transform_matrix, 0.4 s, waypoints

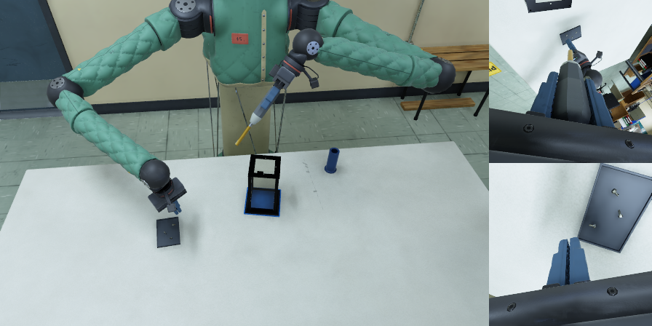R 728 -311 74, -9 18 -98, 53 -82 -20, 2. L 610 0 410, 29 -59 -75, 83 -24 50, 32. Base. Camera 1534 -140 1114, -69 5 -72, 8 100 -1
right matrix: 0.843 0.530 -0.091 0.728 0.538 -0.825 0.176 -0.311 0.018 -0.197 -0.980 0.074; gripper: 0.002
left matrix: 0.475 0.831 0.289 0.610 0.772 -0.237 -0.590 0.000 -0.422 0.503 -0.754 0.410; gripper: 0.032
base: 0.000 0.000 0.000

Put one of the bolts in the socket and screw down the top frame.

right matrix: 0.985 0.069 -0.159 0.721 0.118 -0.940 0.319 -0.278 -0.128 -0.333 -0.934 0.102; gripper: 0.000
left matrix: 0.476 0.830 0.290 0.610 0.771 -0.235 -0.592 0.000 -0.423 0.505 -0.752 0.412; gripper: 0.018
